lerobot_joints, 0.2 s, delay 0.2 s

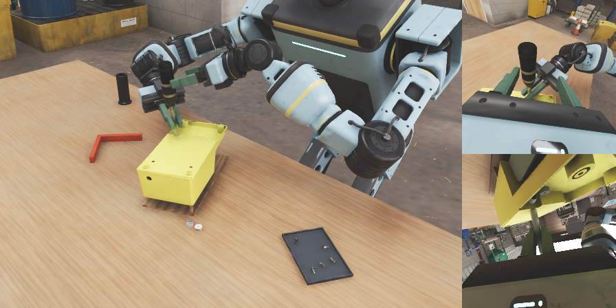R joints 80 54 -47 107 -71 47 -36, 549 -146 154, 28 87 -40, -93 34 10, 11. L joints 99 13 -59 109 -131 56 21, 522 -137 267, 42 -83 -36, -90 -43 -5, 75. Torso joints 335. Base. Camera 1160 668 656, -61 -61 -51, -71 70 0
{"right_j1.pos": 80.1, "right_j2.pos": 54.0, "right_j3.pos": -47.1, "right_j4.pos": 107.0, "right_j5.pos": -70.7, "right_j6.pos": 47.3, "right_j7.pos": -36.5, "right_grip.pos": 10, "left_j1.pos": 99.2, "left_j2.pos": 13.3, "left_j3.pos": -58.6, "left_j4.pos": 109.5, "left_j5.pos": -130.7, "left_j6.pos": 55.9, "left_j7.pos": 20.5, "left_grip.pos": 68, "t1.pos": 334.5, "forward.pos": 0.0, "left.pos": 0.0, "turn_left.pos": 0.0}

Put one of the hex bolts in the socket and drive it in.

{"right_j1.pos": 80.1, "right_j2.pos": 53.9, "right_j3.pos": -47.0, "right_j4.pos": 106.9, "right_j5.pos": -70.4, "right_j6.pos": 47.3, "right_j7.pos": -36.8, "right_grip.pos": 0, "left_j1.pos": 99.2, "left_j2.pos": 13.3, "left_j3.pos": -58.6, "left_j4.pos": 109.5, "left_j5.pos": -130.7, "left_j6.pos": 55.9, "left_j7.pos": 20.5, "left_grip.pos": 68, "t1.pos": 334.5, "forward.pos": 0.0, "left.pos": 0.1, "turn_left.pos": 0.0}
